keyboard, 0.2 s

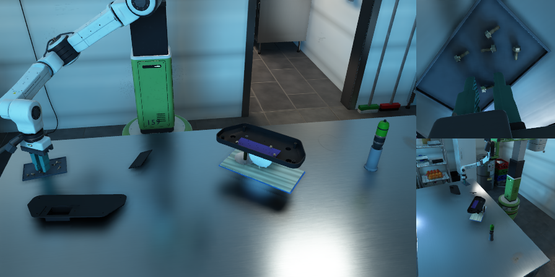R -584 819 1060, 0 100 0, 94 0 -33, 21. Base. Camera 844, 0 55 84, 100 0 0

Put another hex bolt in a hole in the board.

> f5
